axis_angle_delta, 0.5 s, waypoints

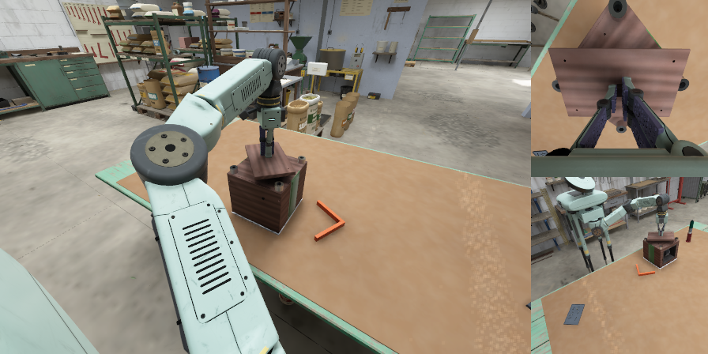R 718 332 248, -1 0 -100, 72 69 0, 7. Base. Head 31 37. Camera 231 45 566, 69 42 -60, 52 -86 0

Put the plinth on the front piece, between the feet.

position: 0.1 0.0 -0.4; rotation: -0.16 -0.99 -0.04 0.4; gripper: 0.0
base: 0.0 0.0 0.0
head: 0.0 0.1
